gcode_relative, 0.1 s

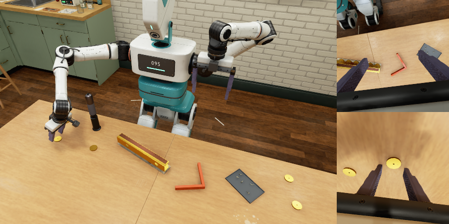R 515 -428 32, -2 -47 -88, 100 -6 1, 54. L 309 313 363, 0 0 -100, 0 100 0, 128. Base. Camera 1102 401 895, -73 -25 -64, -34 94 2

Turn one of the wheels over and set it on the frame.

T1 G91 G1 X-0.4 Y-0.2 Z-0.2 A1.1 B-0.2 C-3.4 S54.0
